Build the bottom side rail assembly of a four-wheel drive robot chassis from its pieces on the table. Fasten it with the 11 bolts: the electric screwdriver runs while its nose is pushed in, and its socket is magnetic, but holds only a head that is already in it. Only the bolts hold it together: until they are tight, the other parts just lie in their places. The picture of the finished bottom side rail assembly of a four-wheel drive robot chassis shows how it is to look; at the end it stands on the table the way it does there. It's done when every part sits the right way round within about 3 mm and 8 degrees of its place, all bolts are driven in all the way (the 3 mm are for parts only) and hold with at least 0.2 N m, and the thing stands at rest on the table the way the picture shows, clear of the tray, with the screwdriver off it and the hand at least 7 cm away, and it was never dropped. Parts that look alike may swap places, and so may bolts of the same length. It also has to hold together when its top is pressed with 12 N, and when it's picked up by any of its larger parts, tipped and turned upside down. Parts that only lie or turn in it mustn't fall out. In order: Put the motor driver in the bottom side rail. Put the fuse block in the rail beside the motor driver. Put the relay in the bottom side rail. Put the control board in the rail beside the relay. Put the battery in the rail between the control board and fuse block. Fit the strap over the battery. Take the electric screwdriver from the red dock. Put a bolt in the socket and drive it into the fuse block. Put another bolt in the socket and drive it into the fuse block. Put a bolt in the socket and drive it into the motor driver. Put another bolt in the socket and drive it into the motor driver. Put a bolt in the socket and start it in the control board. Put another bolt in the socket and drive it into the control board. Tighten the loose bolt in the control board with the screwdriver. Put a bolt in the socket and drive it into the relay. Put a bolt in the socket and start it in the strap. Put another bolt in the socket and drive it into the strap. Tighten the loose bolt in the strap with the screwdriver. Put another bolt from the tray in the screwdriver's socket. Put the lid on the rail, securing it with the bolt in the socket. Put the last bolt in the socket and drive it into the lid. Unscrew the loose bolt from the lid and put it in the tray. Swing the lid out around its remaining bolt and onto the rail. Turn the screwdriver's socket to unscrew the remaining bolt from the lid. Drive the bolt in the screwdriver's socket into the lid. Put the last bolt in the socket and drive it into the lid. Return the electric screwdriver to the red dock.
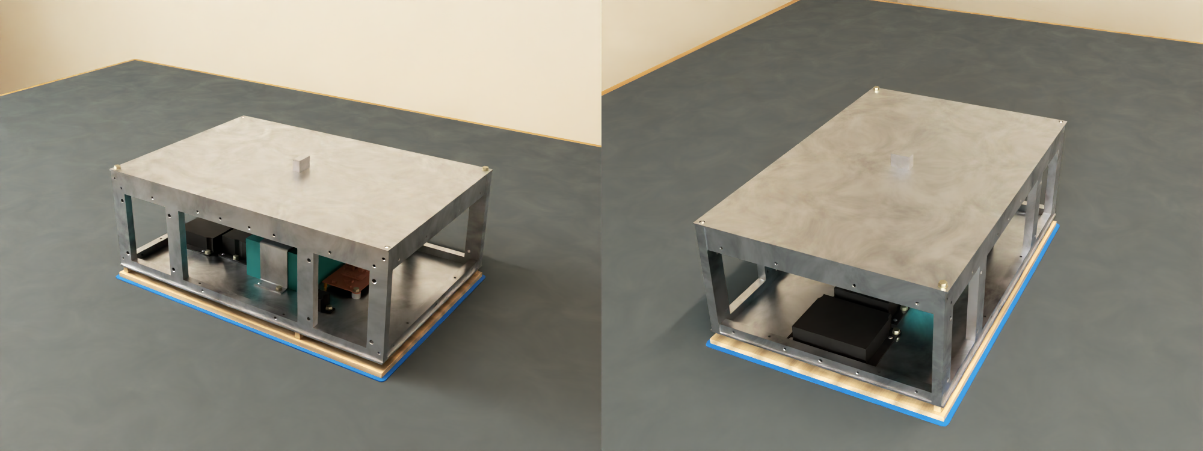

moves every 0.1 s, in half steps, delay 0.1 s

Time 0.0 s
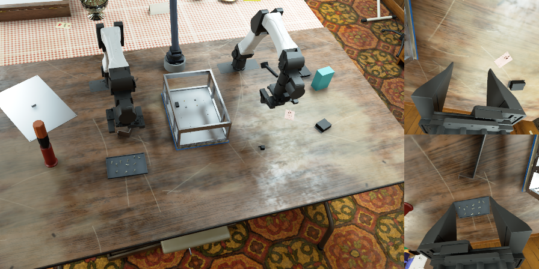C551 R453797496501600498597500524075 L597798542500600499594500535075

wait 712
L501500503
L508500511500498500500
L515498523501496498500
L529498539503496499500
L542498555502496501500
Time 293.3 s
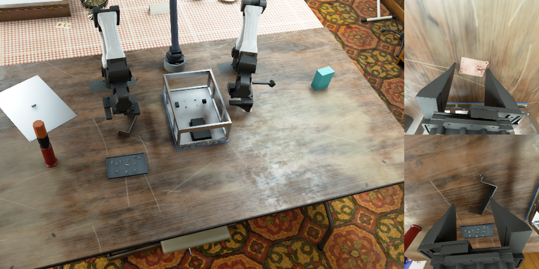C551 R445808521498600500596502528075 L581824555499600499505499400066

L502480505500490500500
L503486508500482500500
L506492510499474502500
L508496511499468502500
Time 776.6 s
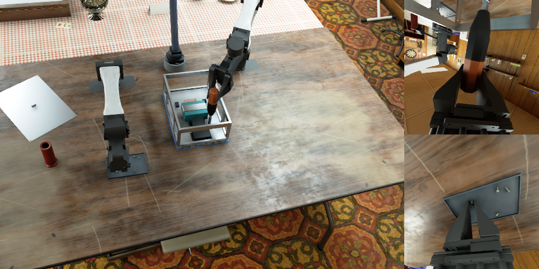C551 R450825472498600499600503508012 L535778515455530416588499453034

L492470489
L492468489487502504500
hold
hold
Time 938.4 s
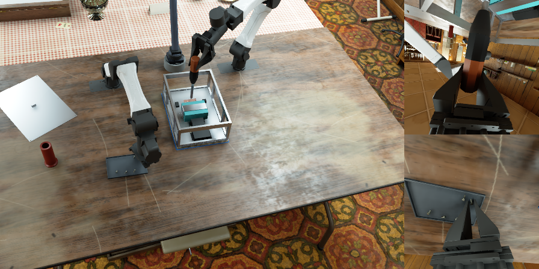C551 R468825477497600498580503560012 L517776556444530423581500441034

L494464490
L496462489
L495462488
L495462488
L495460488
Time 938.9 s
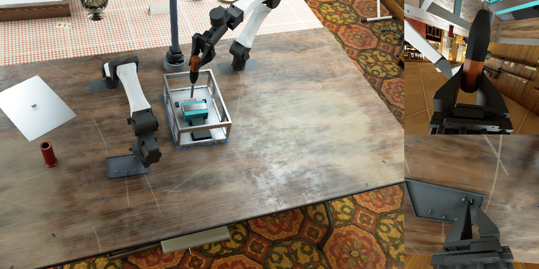C551 R468825477497600498580503560012 L517776556444530423581500441034

L494458490
L491456491
L491456491
L491456491
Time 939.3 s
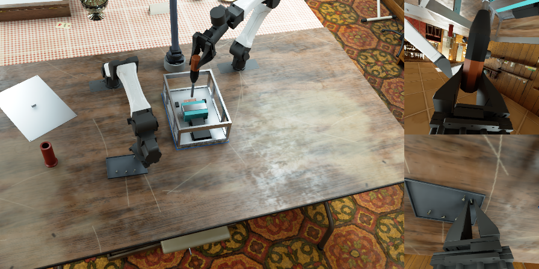C551 R468825477497600498580503560012 L518774556444530423581500441034

L493458492
L496462489
L498464490
L498466490
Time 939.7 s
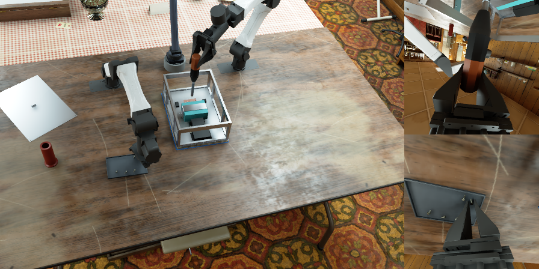C551 R468825477497600498580503560012 L518773556444530423581500441034

L500466491
L500468491
L500468491
L498466490
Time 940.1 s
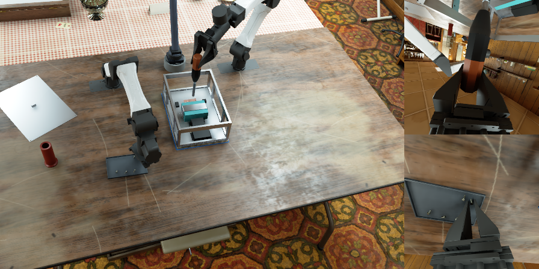C551 R468825477497600498580503560012 L519773556444529423581501442034

L498466490
L498466490
L500466491
L500468491
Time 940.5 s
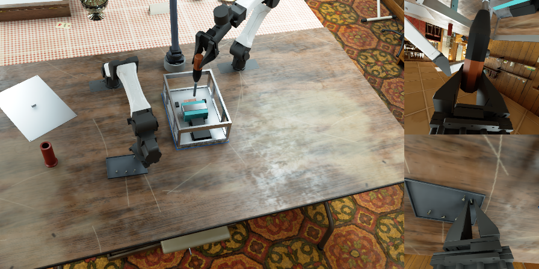C551 R468825477497600498580503560012 L521773556444529423581501442034

L496470489
L493472487
hold
L492468489
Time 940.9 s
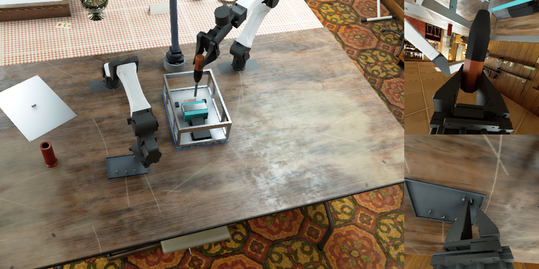C551 R468825477497600498580503560012 L521774556444530423581501442034

hold
hold
hold
hold
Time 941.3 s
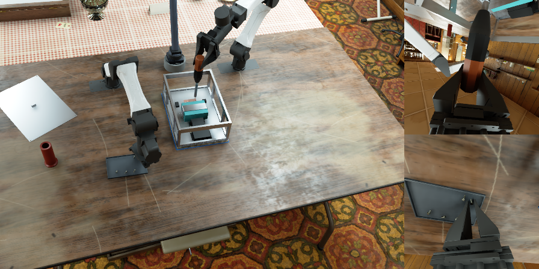C551 R468825477497600498580503560012 L521774556444530423581501442034

hold
hold
hold
hold
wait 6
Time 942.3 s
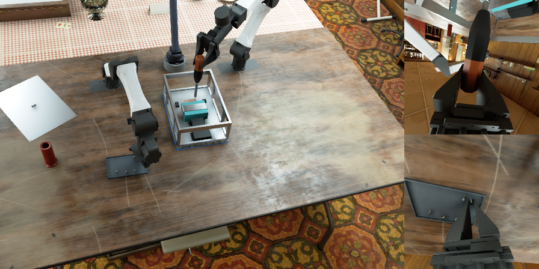C551 R468825477497600498580503560012 L521774556444530423581501442034

hold
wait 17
L492466489
hold
L493468487
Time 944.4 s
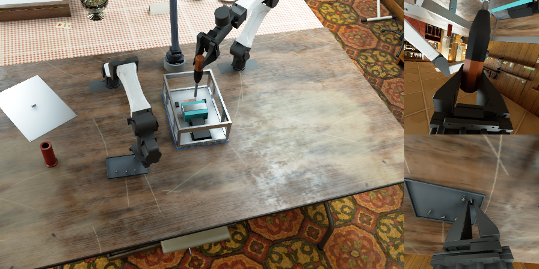C551 R468825477497600498580503560012 L522774556444530423581501442034

L492466489
hold
L492464489
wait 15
L491466491
L491470491
L493472492
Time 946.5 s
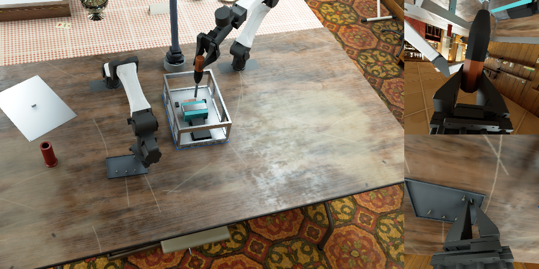C551 R468825477497600498580503560012 L522775555444530423581501442034

L493472492
hold
hold
hold
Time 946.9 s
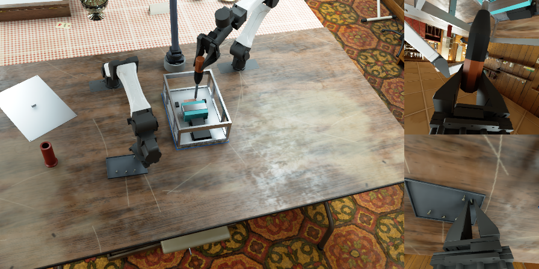C551 R468825477497600498580503560012 L522776556444530423581501442034

L492466489
hold
hold
hold
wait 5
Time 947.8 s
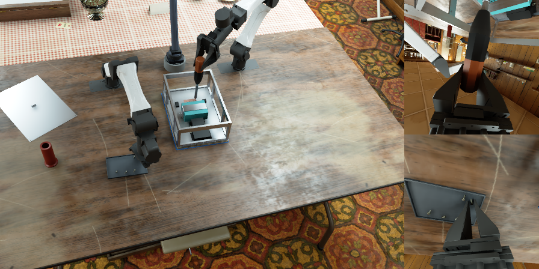C551 R468825477497600498580503560012 L522776556444530423581501442034

hold
hold
hold
hold
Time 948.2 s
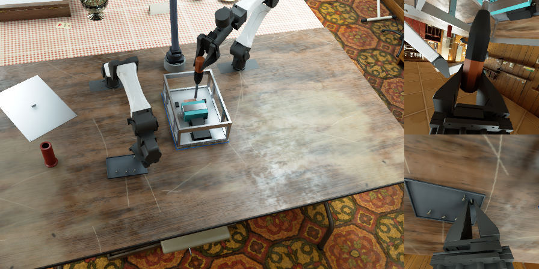C551 R468825477497600498580503560012 L522776556444530423581501442034

hold
hold
hold
hold
hold
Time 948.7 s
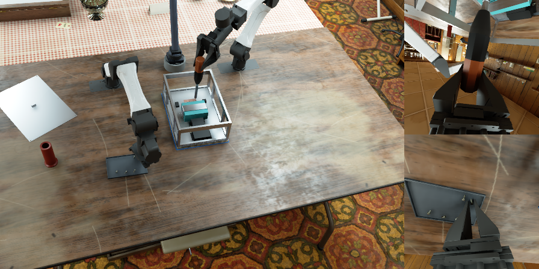C551 R468825477497600498580503560012 L522776556444530423581501442034

hold
L492466489
hold
hold
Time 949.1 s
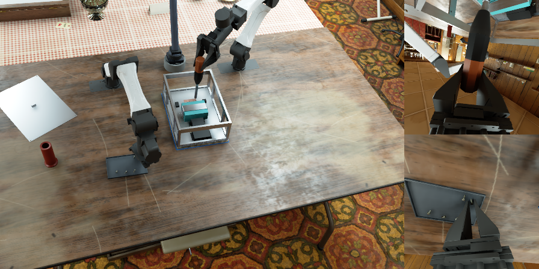C551 R468825477497600498580503560012 L522776556444530423581501442034

hold
hold
hold
hold
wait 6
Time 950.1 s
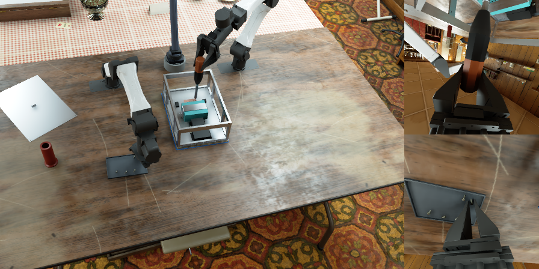C551 R468825477497600498580503560012 L522776556444530423581501442034

hold
hold
hold
hold
hold
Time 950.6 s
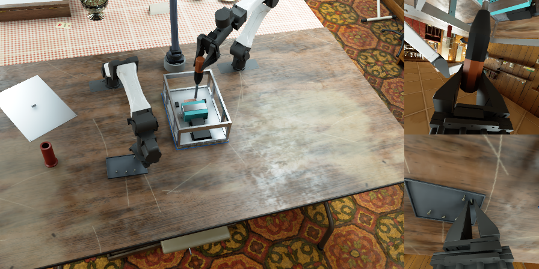C551 R468825477497600498580503560012 L522776556444530423581501442034

hold
hold
hold
hold
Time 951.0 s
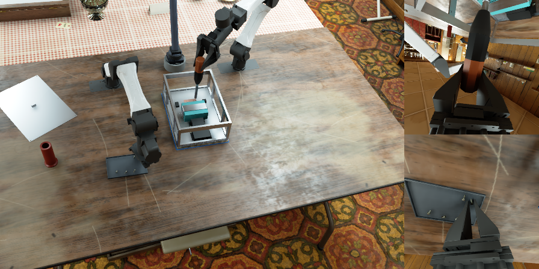C551 R468825477497600498580503560012 L522776556444530423581501442034

hold
L491466491
L492468489
L492468489
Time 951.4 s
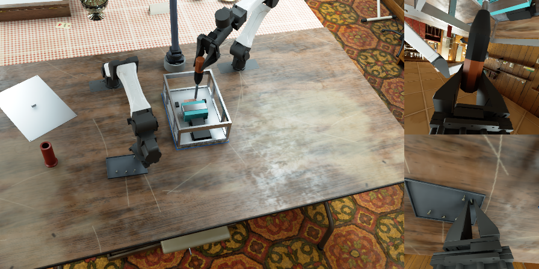C551 R468825477497600498580503560012 L522776556444530423581501442034

L492470489
hold
hold
hold
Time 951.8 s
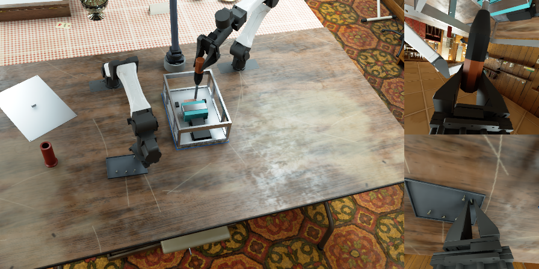C551 R468825477497600498580503560012 L522777556444530423581501441034

hold
hold
hold
hold
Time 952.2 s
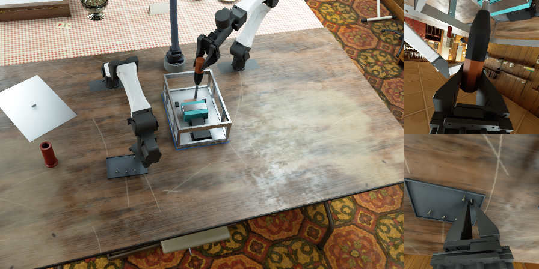C551 R468825477497600498580503560012 L522777556444530423581501441034

hold
hold
hold
hold
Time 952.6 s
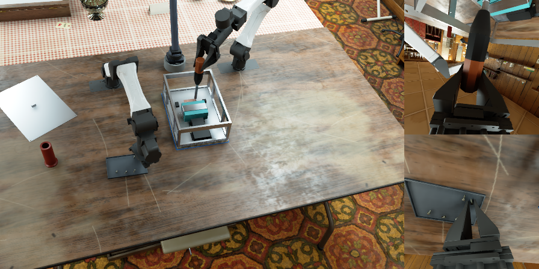C551 R468825477497600498580503560012 L522777556444530423581501441034

hold
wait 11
R500500500500500500497 L491468491
L490472493490502506500
L491480495492502503500
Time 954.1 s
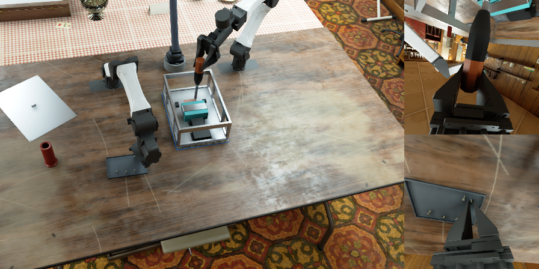C551 R468825477497600498580503560008 L522777556444530423581501441034

R501500498500500500497 L497502501500500496500
L506528510510500489500
L516560522522500484500
L528586534530502475500
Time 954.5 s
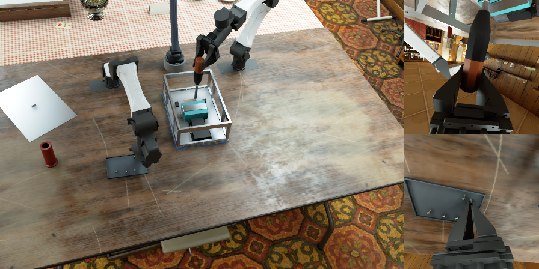C551 R468825477497600498580503560006 L522777556444530423581500441034

L531600540537502472500
L535608547540500469500
L535604547
L537602548538500470500
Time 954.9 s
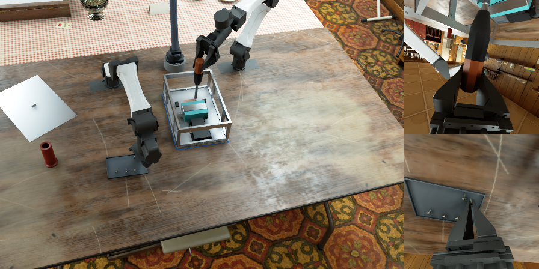C551 R468825477497600498580503560006 L522778555444531423581501441034

hold
hold
hold
hold
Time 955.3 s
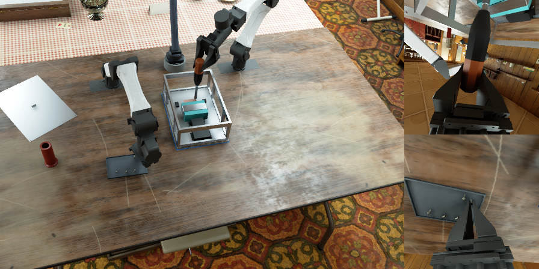C551 R468825477497600498580503560006 L522778556444530423581501442034

hold
L538600548
hold
hold
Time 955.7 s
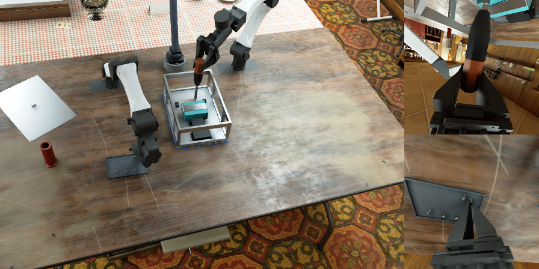C551 R468825477497600498580503560006 L522778556444530423581501442034

L538602548
hold
hold
hold
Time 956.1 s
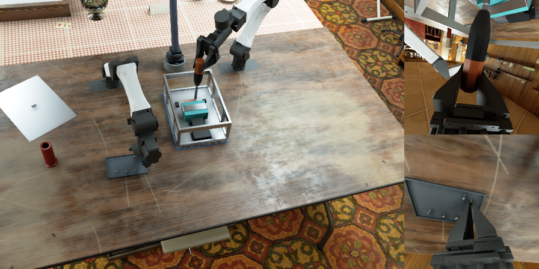C551 R468825477497600498580503560006 L522778556444530423581501442034

L537600548
hold
hold
hold
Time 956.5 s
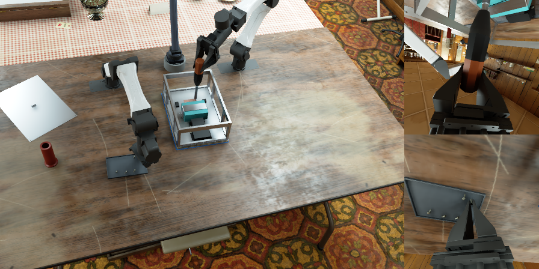C551 R468825477497600498580503560006 L522778556444530423581501442034

hold
hold
L537600548
hold
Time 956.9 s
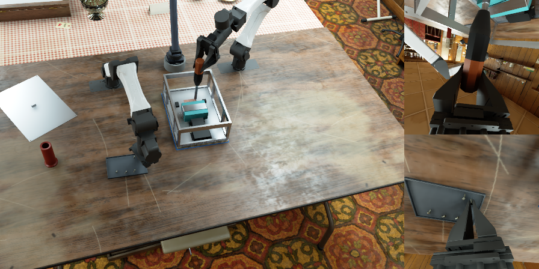C551 R468825477497600498580503560006 L522778556444530423581501442034

hold
hold
L538600548
hold
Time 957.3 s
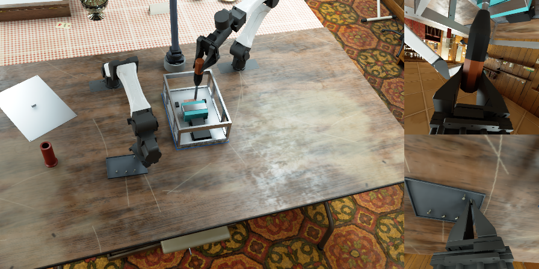C551 R468825477497600498580503560006 L522778556444530423581501442034

L537602548
hold
L536598549
hold
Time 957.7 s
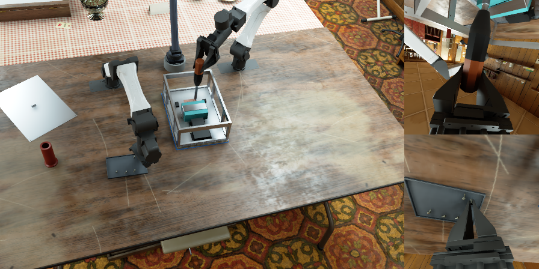C551 R468825477497600498580503560006 L522779556444530422581501442034

hold
L537600548
hold
hold
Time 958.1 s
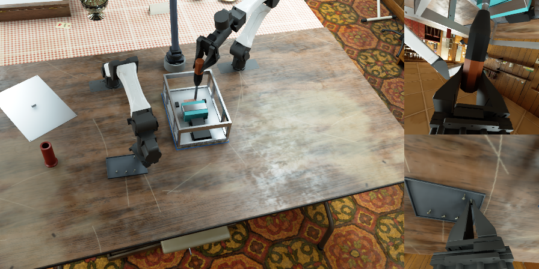C551 R468825477497600498580503560006 L522779556444530422581501442034

L536600549
hold
hold
L537600548
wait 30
R499498502 L531582540531502473500
R500492500 L520552526522502482500
R502488501 L511528514513502488500
R502486501 L503508508504502496500
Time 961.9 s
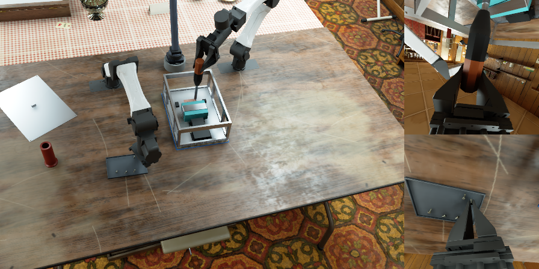C551 R468824477497600498580503560006 L522778556444530423581501442034

R499490502500490500500 L499498502500502500500
R498494499501474498500 L496488498496502503500
R500496500503450499500 L496496503500502500500
R500498500503428499500 L502518510507502495500
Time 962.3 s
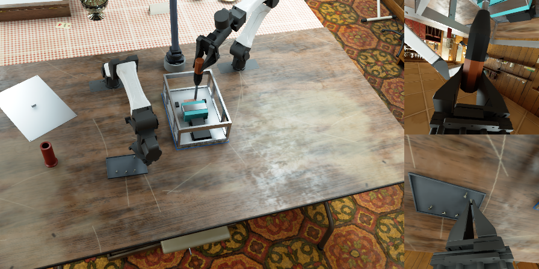C551 R467823477498600498573503568006 L522778556444530423581500441034

R502498501503412499500 L511546519517502488500
R500498500503406499500 L519574530526502480500
R500500500503414499500 L527596540535502475500
R500500500503432499500 L536612549542502470500
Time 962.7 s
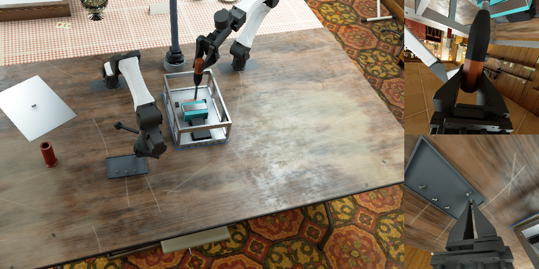C551 R468823477499600498525502597006 L522778556444530423581500441034

R503500495501454498500 L540614554543502468500
R505502487
R505506480 L538608553541502467500
R508510479499498497500
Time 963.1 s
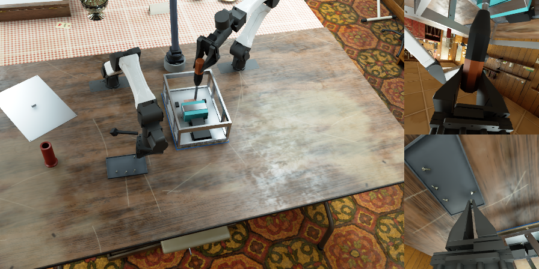C551 R468823476499600498499502600006 L522779556444529422581501442034

R507512486
R504512493 L538606553
hold
hold
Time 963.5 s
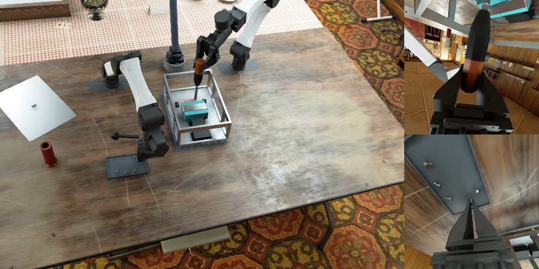C551 R470824473500600497498503600006 L522779556444529422581501442034

hold
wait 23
R500502500500500500507 L537598548539502468500
L524572532530502477500
L512542517517502484500
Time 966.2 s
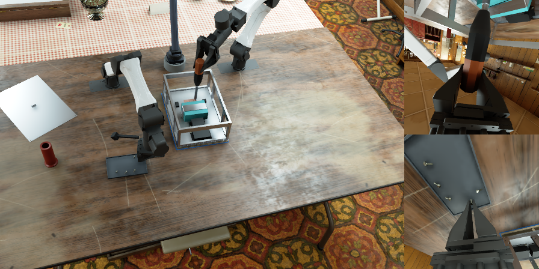C551 R470825473500600497498503600008 L522779556444529422581501442034

L504516509508502493500
L501498503501502498500
R501496498 L495482497494502504500
R501490498 L492468494489500508500
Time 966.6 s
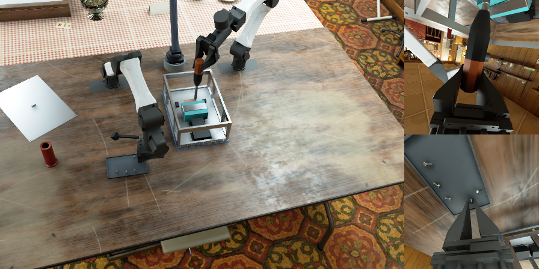C551 R469825473500600497498503600013 L522778556444530423581500441034

R500486500 L490468493
R499486502 L490470493
R497486501
R498486499500504500500
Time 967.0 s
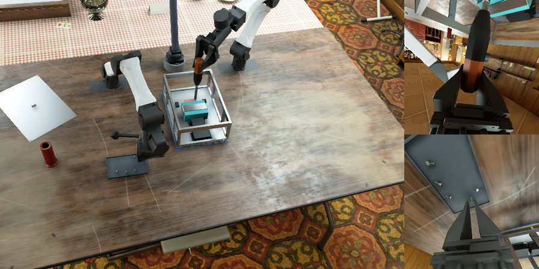C551 R469823473500600498498502600013 L521778556444530423581500441034

R500490500500518500500
R500496500498538499500
R500500500497564501500
R500500500499582502500
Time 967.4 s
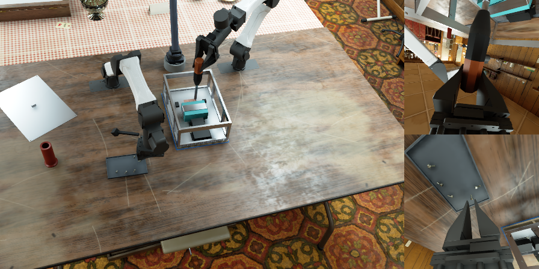C551 R469821473500600497505503600013 L521778556444530423581500441034

R501500503500592500500
R499500502498596499500
R500500500497596501500
R500502500497596501500
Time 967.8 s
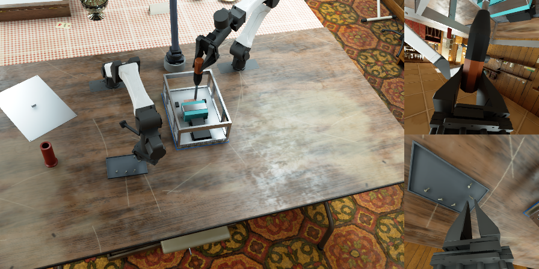C551 R469821473499600497562503579013 L521778556444530423581500441034

R500502500497596501500
R500502500497596501500
R500500500498596499500
R500500500500596500500
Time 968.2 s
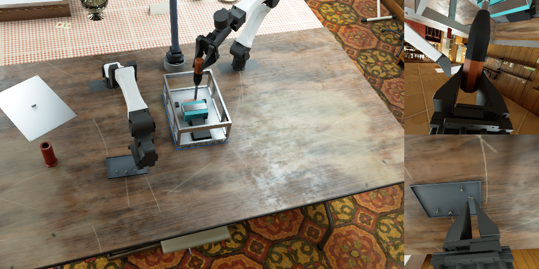C551 R469821474498600498596502527013 L521778556444530423581500441034

R498500499499594502500
R498500499497594501500
R500498500497594501500
R501498498497596501500
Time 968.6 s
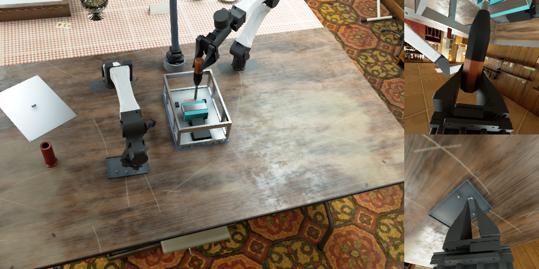C551 R468821474498600500596502473013 L521778556444530423581500441034

R501498498497596501500
R500498500498596499500
R498498499498594499500
R497498501499590502500
